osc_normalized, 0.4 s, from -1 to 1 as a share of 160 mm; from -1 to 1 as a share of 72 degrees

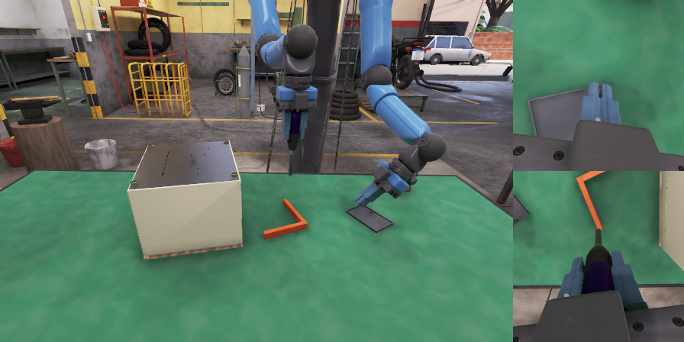R 535 139 254, 0 0 -100, 61 -79 0, 31. L 460 342 59, 25 -57 -79, -80 -58 17, 3. Base. Camera 1181 369 492, -78 -42 -46, -47 88 1

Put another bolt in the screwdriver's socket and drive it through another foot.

[0.000, 0.000, 0.000, 0.000, 0.000, 0.000, 0.55, 0.034, -0.240, 0.066, -0.359, 0.141, 0.313, 0.89, 0.000, 0.000, 0.000]
